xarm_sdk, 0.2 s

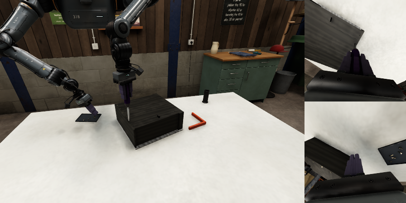R 361 -54 104, 17 47 -87, -68 -58 -45, 2. L 549 134 278, -1 0 -100, 51 -86 0, 27. Base. Camera 1208 74 581, -85 24 -46, 28 96 -2
right.set_servo_cartesian([361.3, -53.8, 103.5, -152.6, 12.4, -43.0])
right.set_gripper_position(17)
left.set_servo_cartesian([549.5, 133.7, 277.8, -179.9, 0.3, 30.6])
left.set_gripper_position(247)
base.move(0.0, 0.0, 0.0)

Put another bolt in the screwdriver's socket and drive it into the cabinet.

right.set_servo_cartesian([371.0, -50.8, 111.3, -154.4, 20.0, -48.0])
right.set_gripper_position(0)
left.set_servo_cartesian([549.6, 134.0, 274.4, -180.1, -0.3, 30.5])
left.set_gripper_position(0)
